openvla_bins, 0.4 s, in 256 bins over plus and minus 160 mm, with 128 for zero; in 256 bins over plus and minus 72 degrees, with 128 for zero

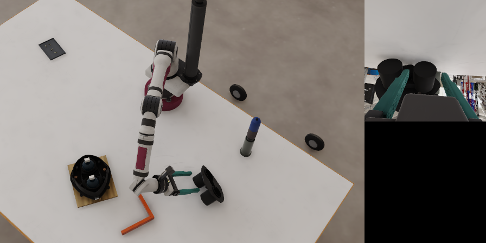R 39 232 1798, 78 3 62, -37 -78 50, 64. Camera 1655, 6 -56 -83

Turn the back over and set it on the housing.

140 129 137 128 128 128 205
